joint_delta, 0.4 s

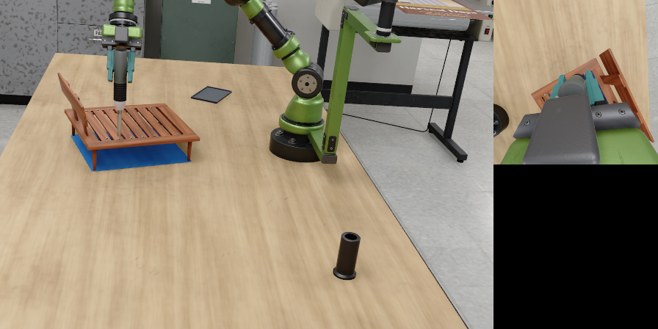R joints 14 40 41 63 -26 91 -100, 507 164 243, 1 44 -90, 100 0 0, 36. Camera 432 1802 748, -14 -90 -40, -99 11 10

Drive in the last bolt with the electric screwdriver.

R435561475351440596474490
